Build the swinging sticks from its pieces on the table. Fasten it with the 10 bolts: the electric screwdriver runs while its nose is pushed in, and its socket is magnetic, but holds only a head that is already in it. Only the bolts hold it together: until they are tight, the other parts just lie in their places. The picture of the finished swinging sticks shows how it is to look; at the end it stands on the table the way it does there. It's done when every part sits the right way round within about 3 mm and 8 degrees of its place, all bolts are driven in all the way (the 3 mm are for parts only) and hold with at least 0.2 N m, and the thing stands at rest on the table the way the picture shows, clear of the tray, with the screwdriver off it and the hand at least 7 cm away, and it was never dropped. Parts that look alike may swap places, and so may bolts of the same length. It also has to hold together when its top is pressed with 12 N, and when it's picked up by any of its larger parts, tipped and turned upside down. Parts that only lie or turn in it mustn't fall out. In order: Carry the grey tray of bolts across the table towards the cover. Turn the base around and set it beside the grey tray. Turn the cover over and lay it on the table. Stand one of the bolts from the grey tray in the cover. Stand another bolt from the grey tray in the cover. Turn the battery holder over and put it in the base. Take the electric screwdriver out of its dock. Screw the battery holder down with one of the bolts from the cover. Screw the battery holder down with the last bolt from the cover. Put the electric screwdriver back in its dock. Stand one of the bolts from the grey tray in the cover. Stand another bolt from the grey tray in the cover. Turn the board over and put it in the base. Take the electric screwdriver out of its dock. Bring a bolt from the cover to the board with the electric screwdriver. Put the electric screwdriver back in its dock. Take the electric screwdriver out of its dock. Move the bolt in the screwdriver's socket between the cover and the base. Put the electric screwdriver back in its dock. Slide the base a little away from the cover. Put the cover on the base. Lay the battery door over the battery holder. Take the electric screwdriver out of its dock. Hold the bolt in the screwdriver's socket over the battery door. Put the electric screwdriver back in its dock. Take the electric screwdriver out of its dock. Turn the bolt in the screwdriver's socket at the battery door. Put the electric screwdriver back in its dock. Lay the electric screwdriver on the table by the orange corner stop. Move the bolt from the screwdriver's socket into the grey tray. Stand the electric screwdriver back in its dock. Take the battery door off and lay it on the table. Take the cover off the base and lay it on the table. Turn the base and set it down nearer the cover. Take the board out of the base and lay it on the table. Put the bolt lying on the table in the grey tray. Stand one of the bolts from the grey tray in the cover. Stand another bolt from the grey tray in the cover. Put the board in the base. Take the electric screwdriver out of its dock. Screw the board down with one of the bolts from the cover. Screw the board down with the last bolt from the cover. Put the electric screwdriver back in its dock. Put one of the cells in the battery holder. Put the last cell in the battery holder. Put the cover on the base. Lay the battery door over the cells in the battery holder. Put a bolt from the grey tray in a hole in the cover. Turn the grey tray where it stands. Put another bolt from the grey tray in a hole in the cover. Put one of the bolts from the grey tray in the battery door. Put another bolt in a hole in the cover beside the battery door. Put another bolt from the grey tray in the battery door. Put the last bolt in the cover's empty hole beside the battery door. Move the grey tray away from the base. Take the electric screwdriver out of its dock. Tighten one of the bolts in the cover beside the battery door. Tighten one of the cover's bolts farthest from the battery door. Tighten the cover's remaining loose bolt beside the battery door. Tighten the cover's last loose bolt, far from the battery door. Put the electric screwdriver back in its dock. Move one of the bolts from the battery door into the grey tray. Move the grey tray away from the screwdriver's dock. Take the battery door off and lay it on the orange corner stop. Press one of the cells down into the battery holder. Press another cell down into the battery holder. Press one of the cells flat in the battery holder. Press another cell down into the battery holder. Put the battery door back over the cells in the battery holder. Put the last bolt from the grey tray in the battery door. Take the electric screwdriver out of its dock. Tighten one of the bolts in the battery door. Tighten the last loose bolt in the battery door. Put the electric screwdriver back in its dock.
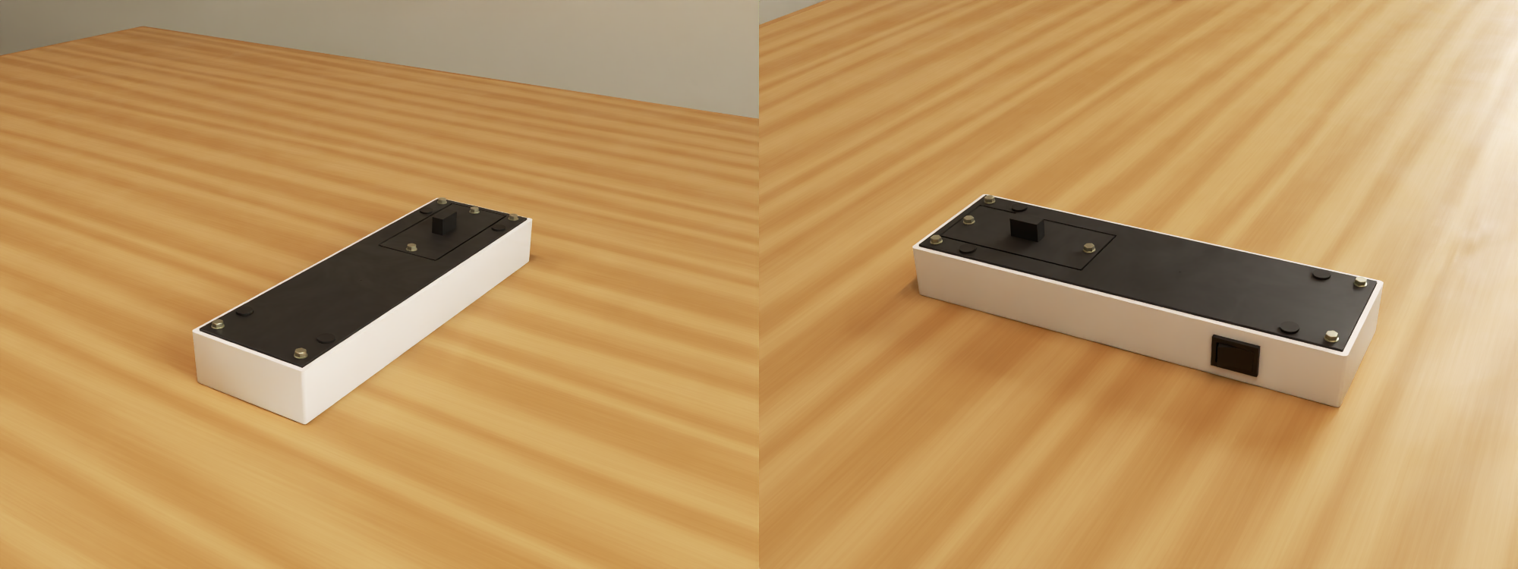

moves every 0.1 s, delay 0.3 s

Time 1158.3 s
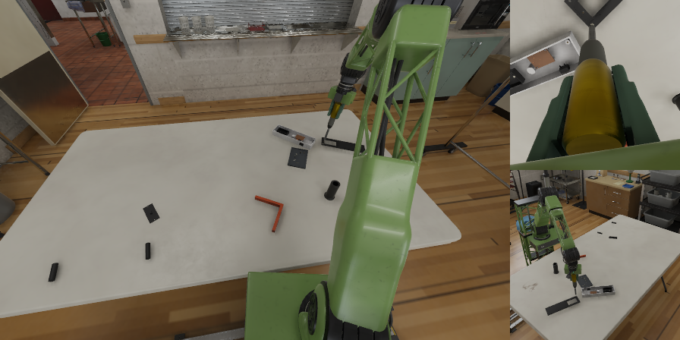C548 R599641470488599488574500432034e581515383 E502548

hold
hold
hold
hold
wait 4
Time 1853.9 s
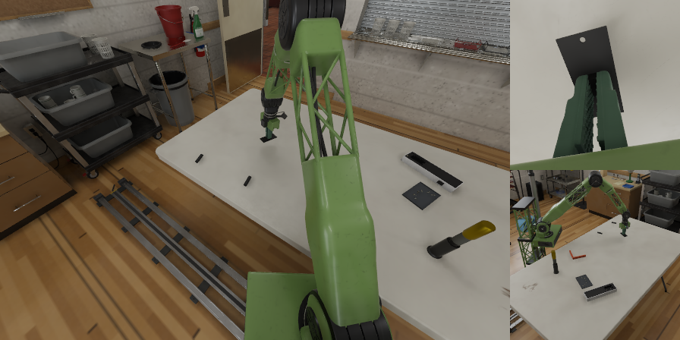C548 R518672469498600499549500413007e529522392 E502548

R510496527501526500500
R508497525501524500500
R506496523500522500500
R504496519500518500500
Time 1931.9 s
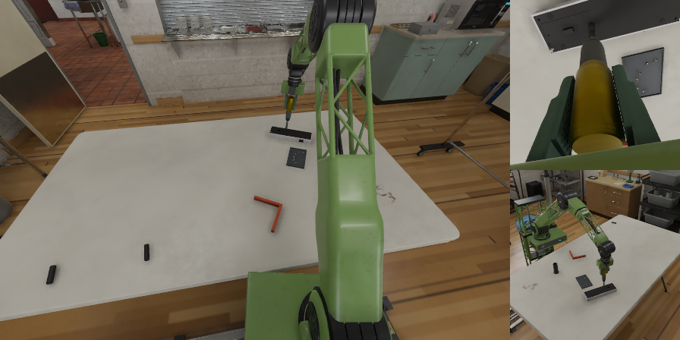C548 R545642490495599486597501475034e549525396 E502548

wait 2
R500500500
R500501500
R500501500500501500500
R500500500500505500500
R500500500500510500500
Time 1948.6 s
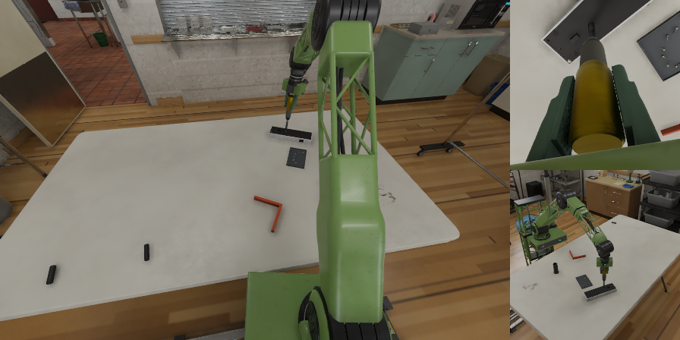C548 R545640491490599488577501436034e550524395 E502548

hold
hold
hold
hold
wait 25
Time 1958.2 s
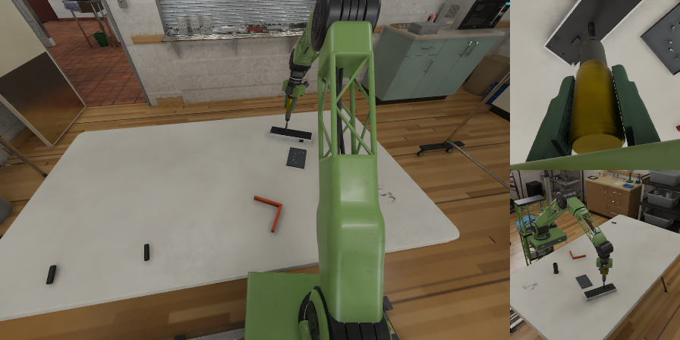C548 R544642491488599490568500427034e550524395 E502548

R500499498501506499500
R499499499500506500500
R499499501499506500500
R499499502500505500500
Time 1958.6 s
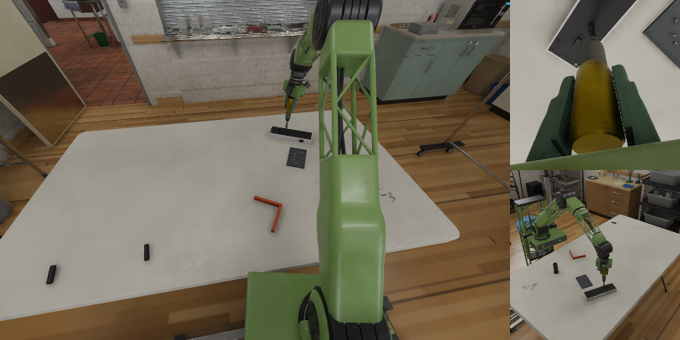C548 R544642491487599491562501421034e551523394 E502548

R499499501500505500500
R500499500500506500500
R501499500501506500500
R500499499500505500500
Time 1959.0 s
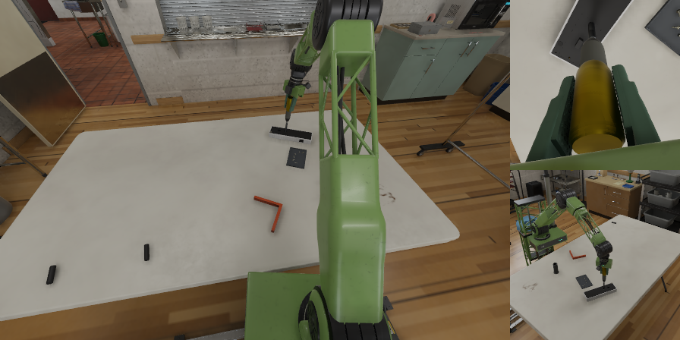C548 R544642491487599491555500416034e550523394 E502548

R500499500500505500500
R499500501500506500500
R500499501500506500500
R500500501500505500500
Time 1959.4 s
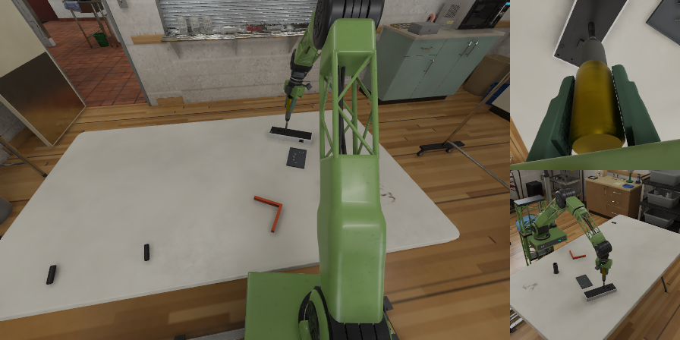C548 R544642491486599493547500412034e551522393 E502548

R501499500500505500500
R501499500500506500500
R501499500500504500500
R500499500
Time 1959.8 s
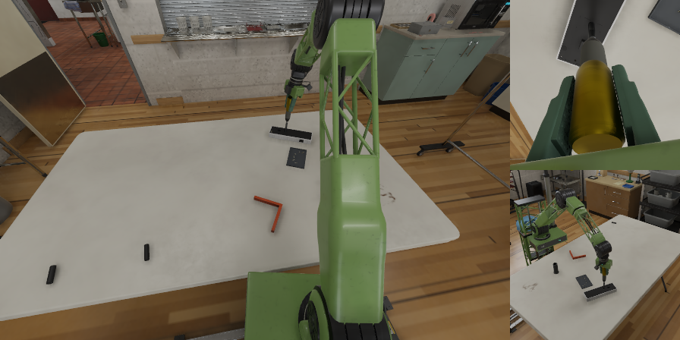C548 R544642491485599494539500408034e551522393 E502548

hold
hold
hold
hold
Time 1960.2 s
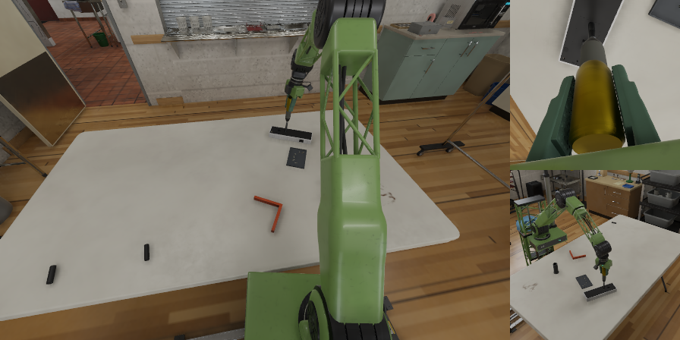C548 R544642491485599495535500406034e551522393 E502548

hold
hold
hold
hold
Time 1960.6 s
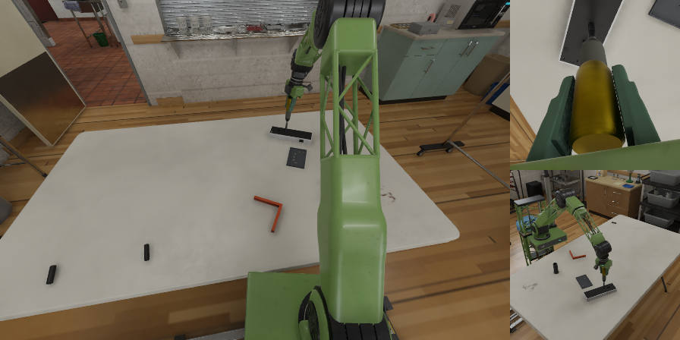C548 R544642491485599495535500406034e551522393 E502548

hold
hold
hold
hold
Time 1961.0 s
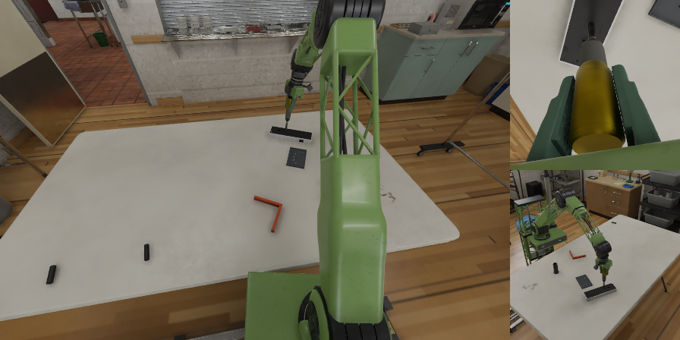C548 R544642491485599495535500406034e551522393 E502548

hold
hold
R500498500
R500497500
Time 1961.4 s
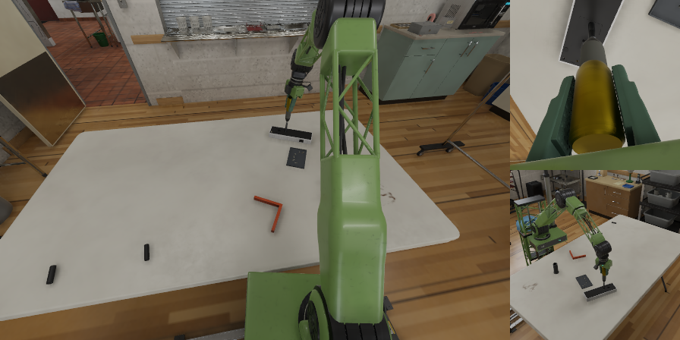C548 R544642491485599495535500406034e551522393 E502548

R500497500
hold
hold
hold
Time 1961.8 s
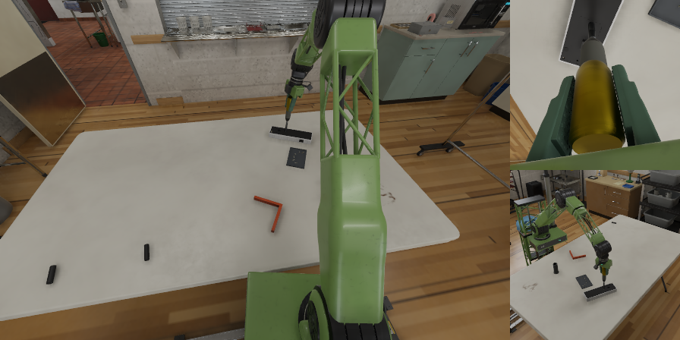C548 R544642491485599495535500406034e551522393 E502548

hold
hold
hold
hold
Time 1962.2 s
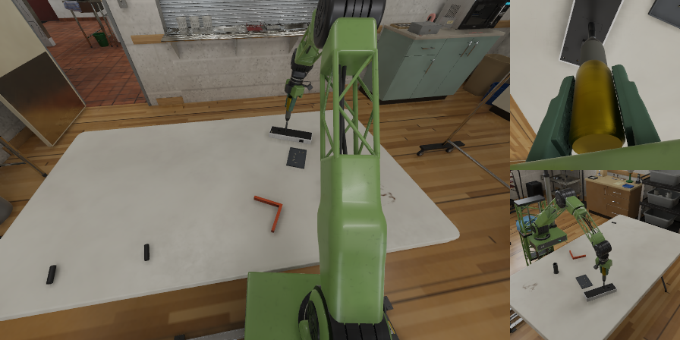C548 R544642491485599495535500406034e551522393 E502548

hold
hold
hold
hold
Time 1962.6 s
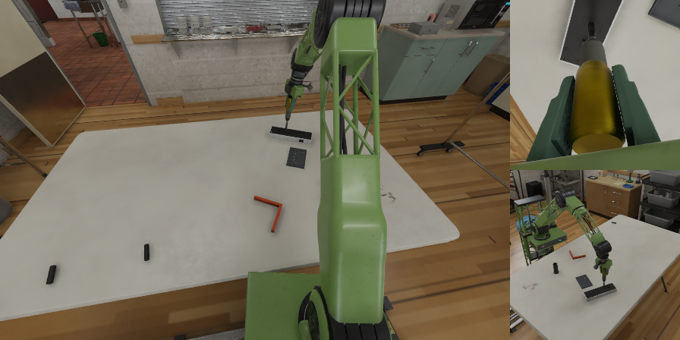C548 R544642491485599495535500406034e551522393 E502548

hold
hold
hold
hold
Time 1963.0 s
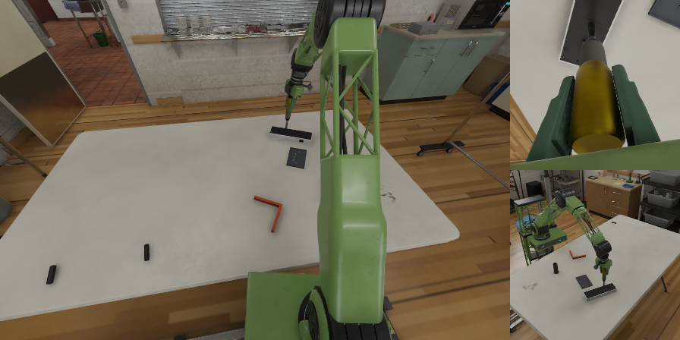C548 R544642491485599495535500406034e551522393 E502548

hold
hold
hold
hold
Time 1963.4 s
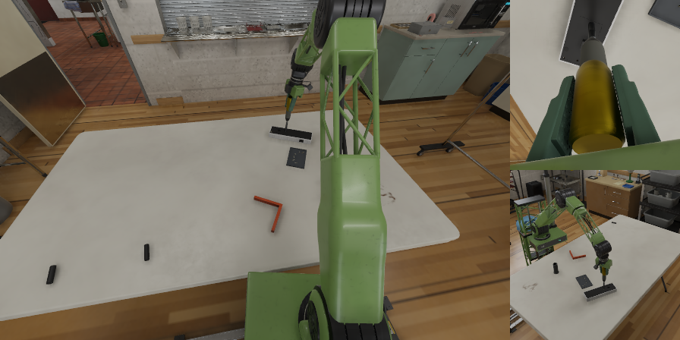C548 R544642491485599495535500406034e551522393 E502548

hold
hold
hold
hold
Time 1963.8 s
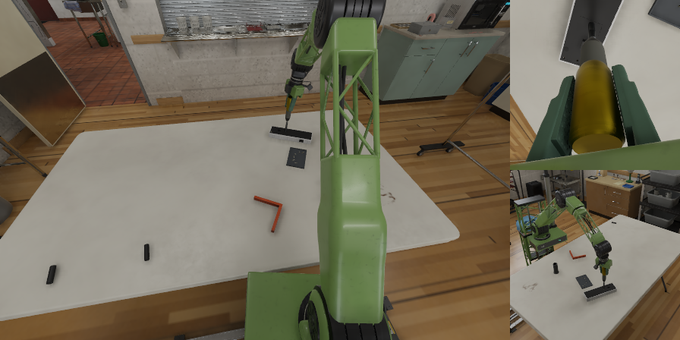C548 R544642491485599495535500406034e551522393 E502548

hold
hold
hold
hold
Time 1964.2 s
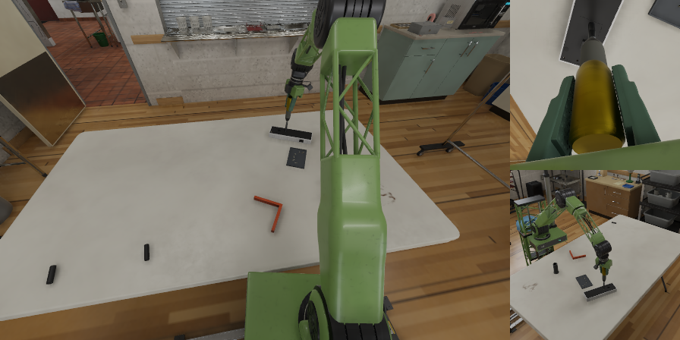C548 R544642491485599495535500406034e551522393 E502548

hold
hold
hold
hold
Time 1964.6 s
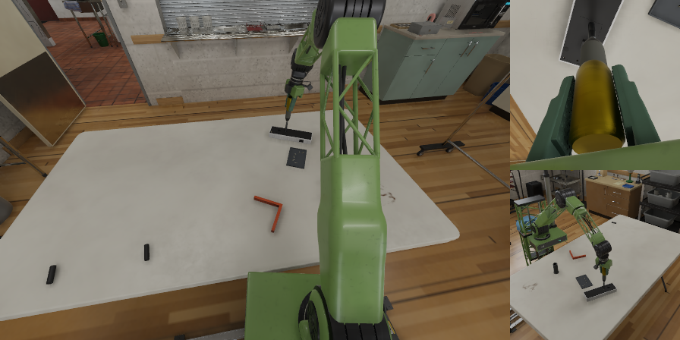C548 R544642491485599495535500406034e551522393 E502548

hold
hold
hold
hold
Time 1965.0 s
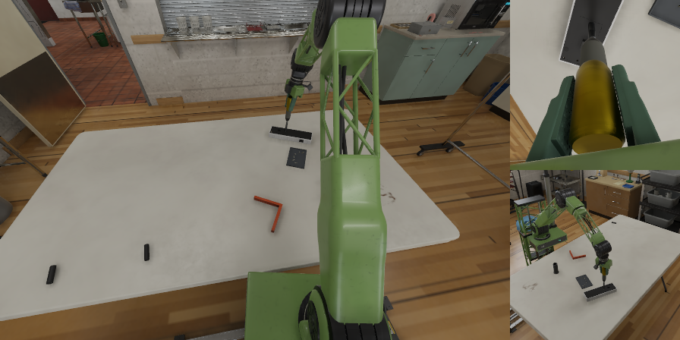C548 R544642491485599495535500406034e551522393 E502548

hold
hold
hold
hold
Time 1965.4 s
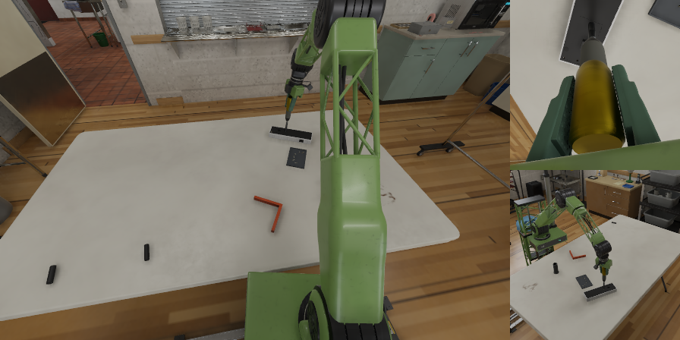C548 R544642491485599495535500406034e551522393 E502548

hold
hold
hold
R500499499500495500500
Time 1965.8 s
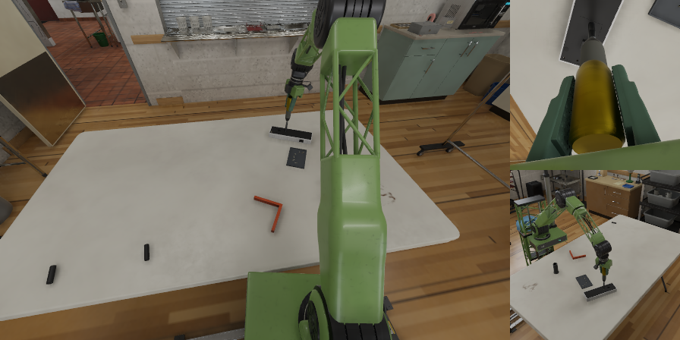C548 R544642491485599495535500406034e551522393 E502548

R501499499500489500500
R501499500500486500500
R501499500500484500500
R500499499500484500500
R500499499500485500500
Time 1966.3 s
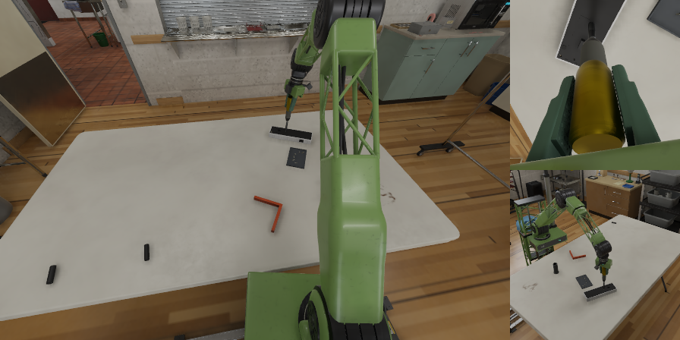C548 R544642491486599493545501411034e551522393 E502548

R500499500500485500500
R501499500500484500500
R501499500500484500500
R501498500500484500500
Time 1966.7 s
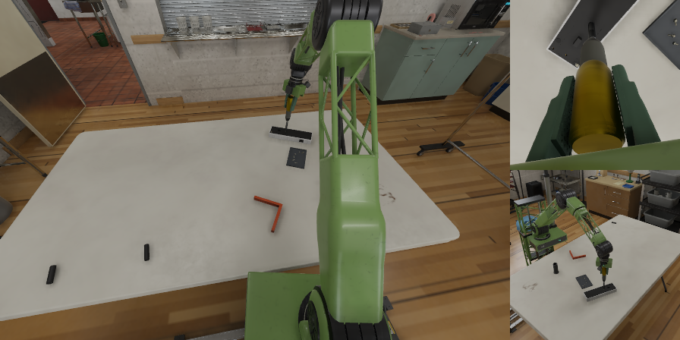C548 R544642491488599490565501424034e550523394 E502548

R500498500500485500500
R500498500500485500500
R500499500500487500500
R501500500500491500500
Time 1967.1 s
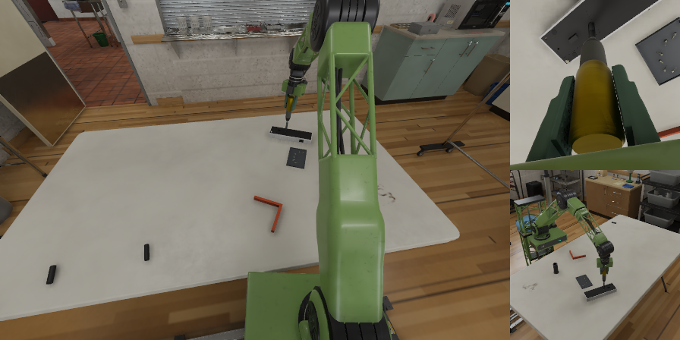C548 R545642491491599488582501443034e550524395 E502548

R501500500501495500500
R500499500
hold
R500499500
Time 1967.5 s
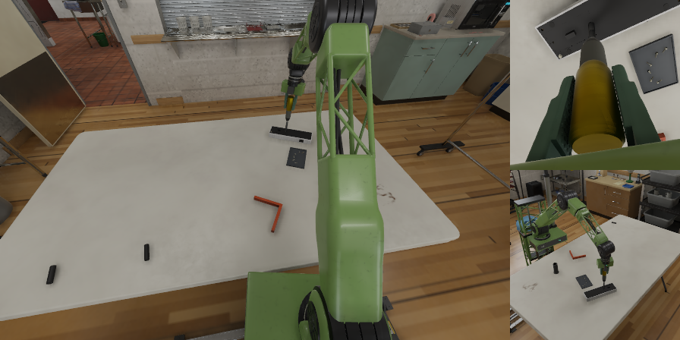C548 R545642491493599486591500458034e549525396 E502548

hold
hold
hold
hold
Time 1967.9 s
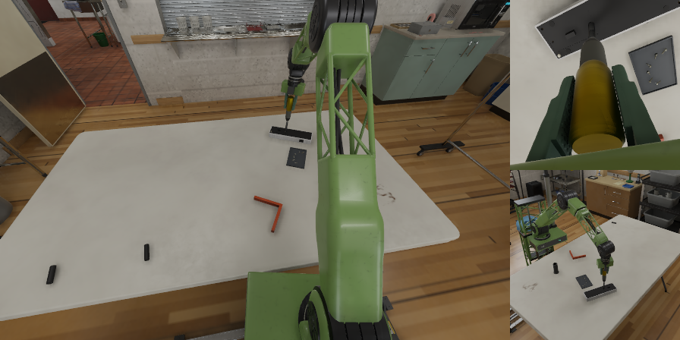C548 R545642490493599487591501458034e549525396 E502548

hold
hold
hold
R500499499
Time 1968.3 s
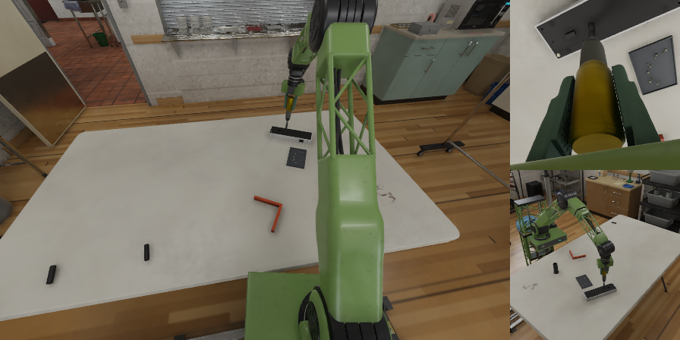C548 R545642490493599487591501458034e549525395 E502548

hold
hold
hold
hold
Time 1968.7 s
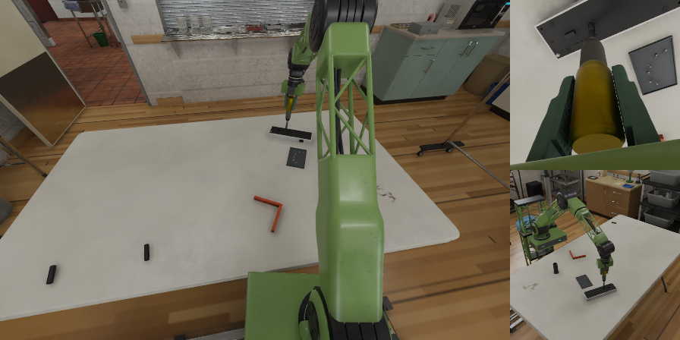C548 R545642490493599487591501458034e549525395 E502548

hold
hold
hold
hold
hold
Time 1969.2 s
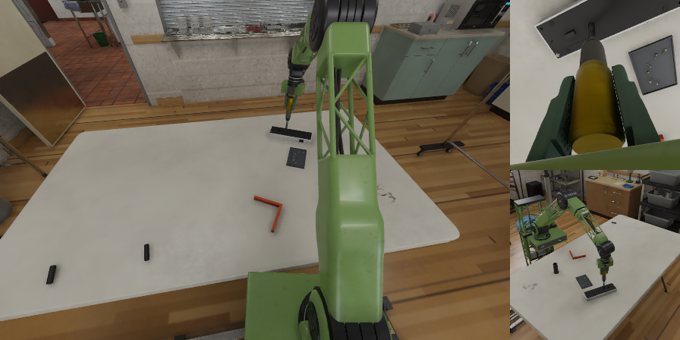C548 R545642490493599487591501458034e549524395 E502548

hold
R500500501
R500501501499500500500
R500501500
R500501500500502500500
R500501500500504500500
R500500500500505500500
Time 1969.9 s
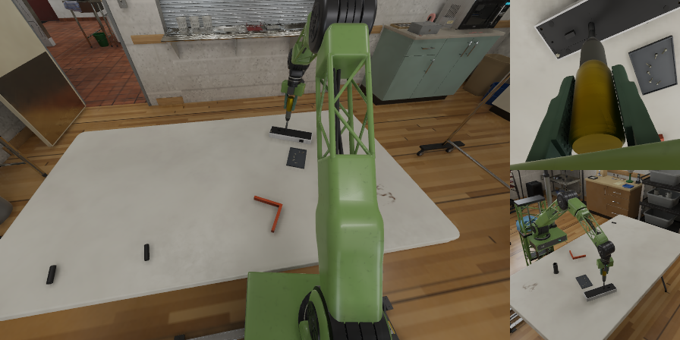C548 R545642491493599486591500458034e549525396 E502548

R500500499501506500500
R499500500501505500500
R499500501500505500500
R500499502500506500500
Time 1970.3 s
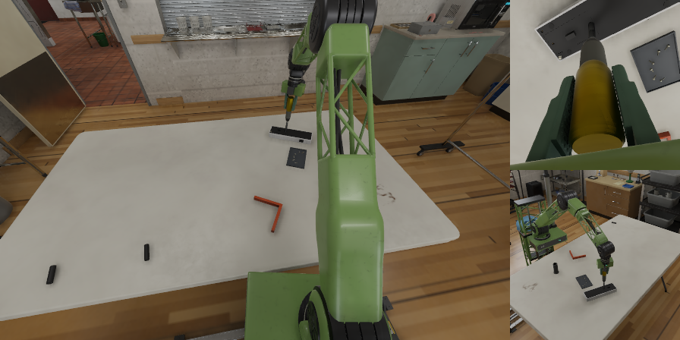C548 R545642490492599487588501453034e549525396 E502548

R501499501500506500500
R501499500500505500500
R501500499501505500500
R499500499501506499500
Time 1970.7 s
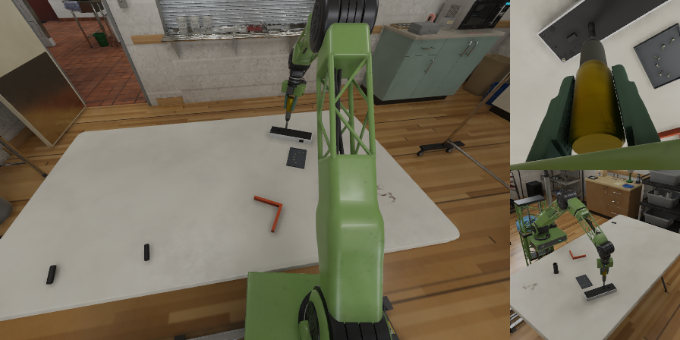C548 R545642491491599487583501445034e550525396 E502548

R498500500500506499500
R498500502500505500500
R500500502500505500500
R501500502500506500500
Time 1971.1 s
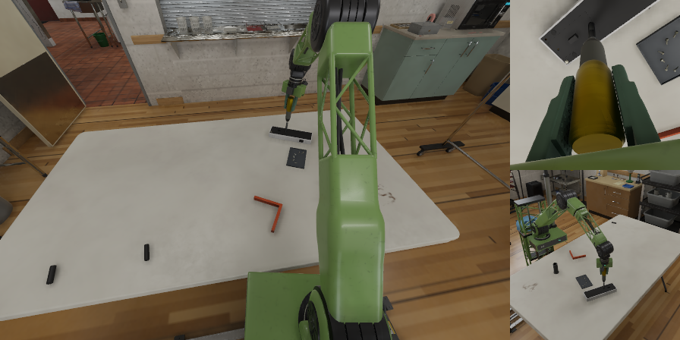C548 R545642490490599488578500438034e550524395 E502548

R501500500501506501500
R501500499501506500500
R500500499501505499500
R499500500500505499500
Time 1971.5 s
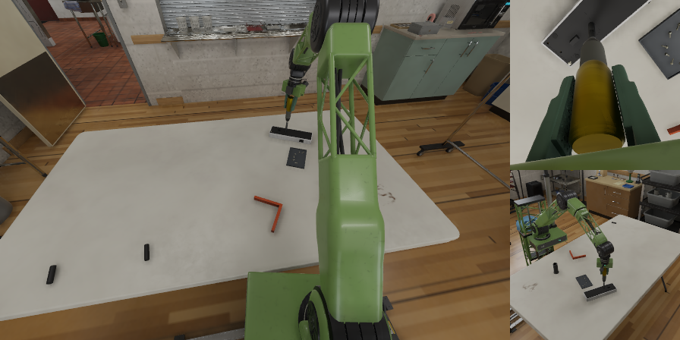C548 R545642491489599488573500431034e550525396 E502548

R499501500500506500500
R500501501500506500500
R500501501500505500500
R500501500500505500500
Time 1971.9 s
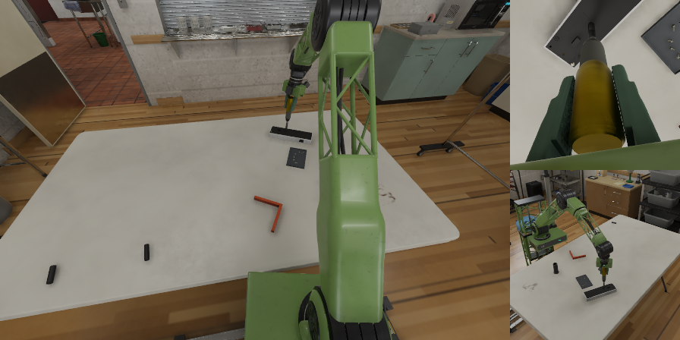C548 R545642491488599490567500425034e550524395 E502548

R500501500501506500500
R500501500500504500500
hold
hold
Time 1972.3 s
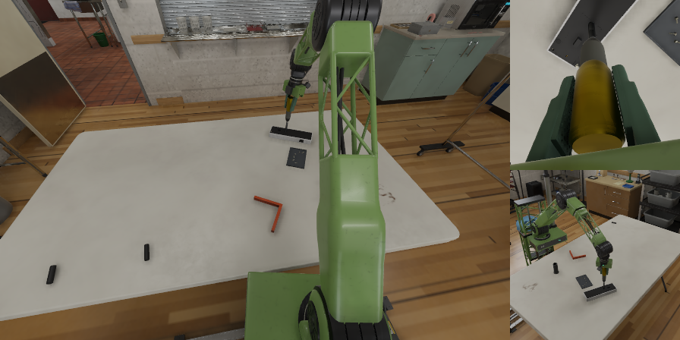C548 R545642491487599491560500420034e550524395 E502548

hold
hold
hold
hold
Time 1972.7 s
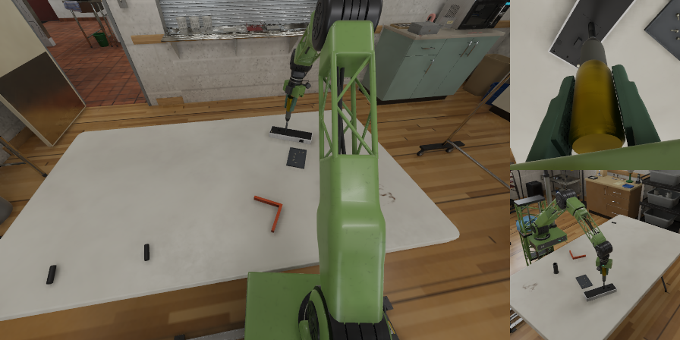C548 R544642491487599491558500419034e551524394 E502548

hold
hold
hold
hold
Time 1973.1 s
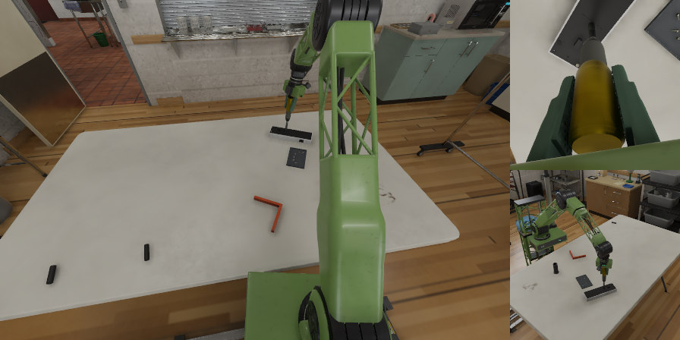C548 R544642491487599491558500419034e551524395 E502548

hold
hold
hold
hold
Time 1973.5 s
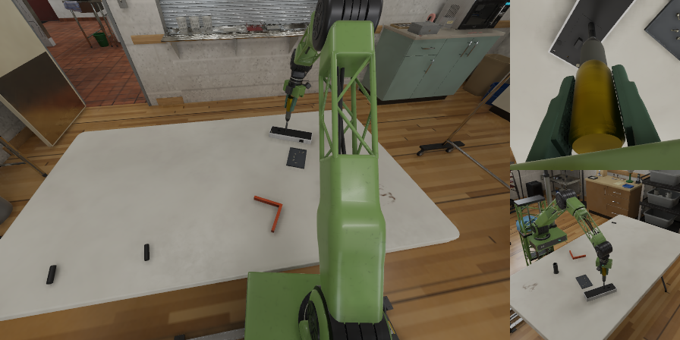C548 R544642491487599491558501419034e551524394 E502548

R501499500
R500498500
R500497499
hold
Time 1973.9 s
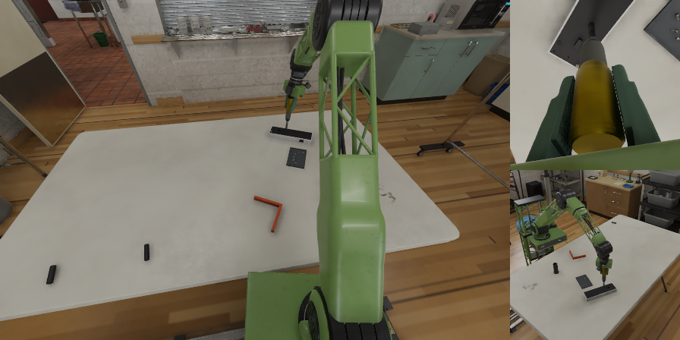C548 R545642491487599491558500419034e551524395 E502548

hold
hold
R500498500
hold
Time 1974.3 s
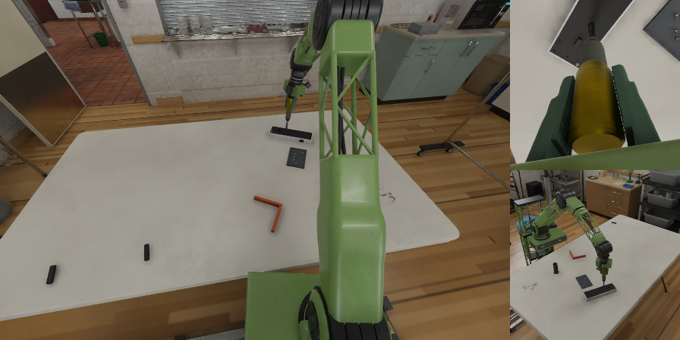C548 R545642491487599491558500419034e551523394 E502548

hold
hold
hold
hold
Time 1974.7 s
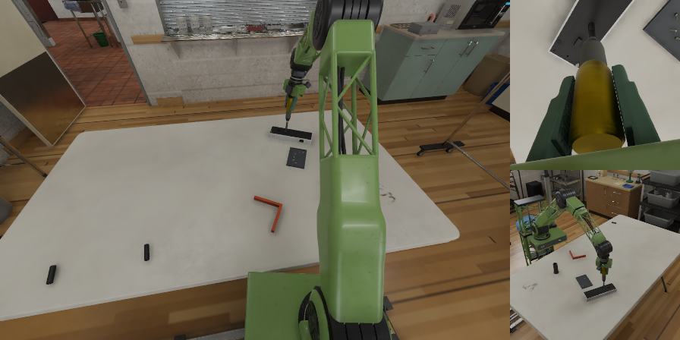C548 R545641491487599491558500419034e551523394 E502548

hold
hold
hold
hold
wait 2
